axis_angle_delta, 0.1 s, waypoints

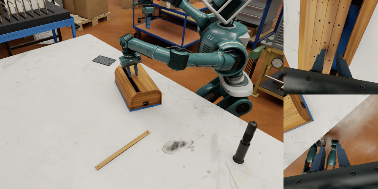R 468 -182 1041, -5 16 -99, 26 -95 -17, 27. L 538 169 892, -14 -6 -99, 91 39 -15, 27. Base. Camera 451 1278 1586, 3 -80 -60, -100 -4 1

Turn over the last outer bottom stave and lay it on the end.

right position: 0.0 0.0 -0.1; rotation: -0.16 -0.77 -0.62 0.1
left position: 0.0 0.0 0.2
base: 0.0 0.0 0.0
